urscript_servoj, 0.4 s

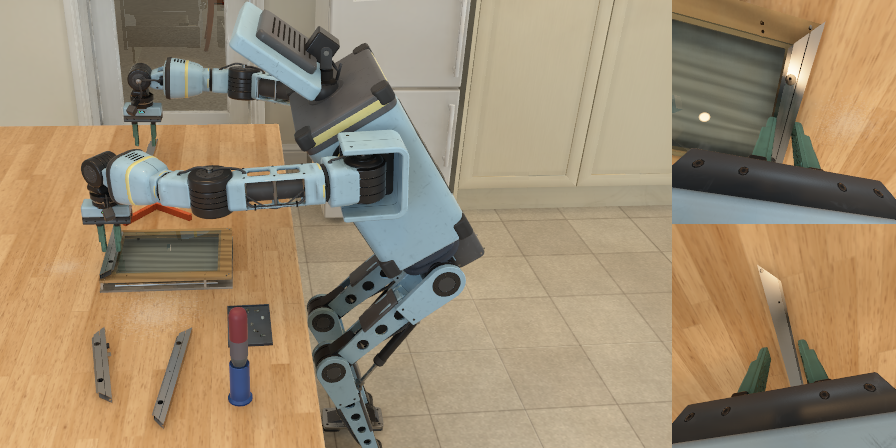R joints 115 46 -76 46 -99 93 -88, 638 -499 80, 0 1 -100, 100 -3 0, 40. L joints 119 8 -92 48 -90 86 129, 665 98 56, 0 -1 -100, 100 -1 0, 23. Torso joints 330. Base. Camera 345 1801 1043, -12 -87 -48, -99 12 4
servoj([2.0095, 0.7983, -1.3299, 0.8091, -1.7344, 1.6154, -1.5399]) # right
rq_move(163) # right
servoj([2.0817, 0.1459, -1.6012, 0.8320, -1.5740, 1.4992, 2.2470]) # left
rq_move(203) # left
set_torso([0.330])
set_base([0.000, 0.000, 0.0000])

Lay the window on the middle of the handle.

servoj([2.0103, 0.7951, -1.3305, 0.8041, -1.7350, 1.6162, -1.5419]) # right
servoj([2.0733, 0.1433, -1.6028, 0.8215, -1.5739, 1.4945, 2.2379]) # left
rq_move(255) # left
